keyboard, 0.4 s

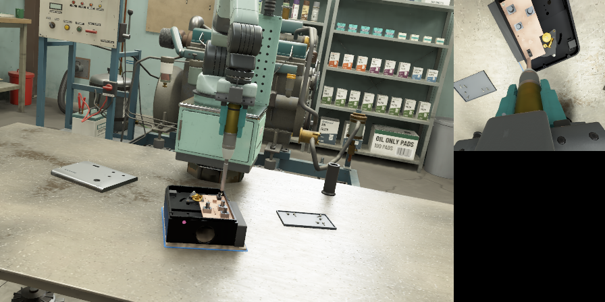R 46 259 1169, 0 100 0, -100 0 8, 34. Camera 501, 4 26 97, 99 -14 0

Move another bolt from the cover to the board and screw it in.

> f6 w3 x10
